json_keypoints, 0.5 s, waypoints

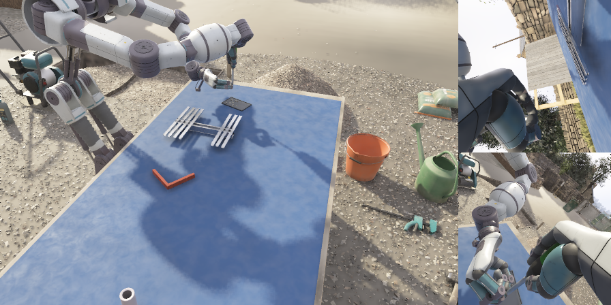R 744 186 294, -1 19 -98, -47 86 17, 21, tips 21 38 153, 34 78 154, 9 81 154. L 749 189 163, 95 25 -17, -29 91 -28, 0, tips 24 -50 133, 28 -64 136, 9 -54 84. Base. Camera 1220 -1434 968, -23 77 -59, 95 30 2
{"right": {"points": [745.3, 163.1, 411.5, 753.3, 168.0, 290.1, 733.9, 203.5, 297.2], "thumb": [21.3, 38.2, 153.1], "index": [34.1, 78.0, 154.5], "middle": [8.6, 81.3, 153.9]}, "left": {"points": [635.2, 158.6, 183.2, 746.5, 198.1, 159.8, 752.4, 179.8, 165.4], "thumb": [23.9, -49.5, 133.3], "index": [27.9, -64.0, 135.5], "middle": [9.0, -54.4, 83.8]}, "base": [0.0, 0.0, 0.000]}

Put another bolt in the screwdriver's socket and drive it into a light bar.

{"right": {"points": [745.2, 163.0, 411.7, 749.8, 174.4, 291.7, 737.4, 197.1, 296.2], "thumb": [23.3, 60.2, 146.1], "index": [32.0, 66.2, 150.5], "middle": [7.7, 70.4, 149.0]}, "left": {"points": [635.1, 158.7, 183.8, 746.5, 198.1, 160.4, 752.3, 179.8, 166.0], "thumb": [24.9, -54.5, 130.4], "index": [27.9, -61.2, 134.3], "middle": [9.0, -54.5, 84.0]}}
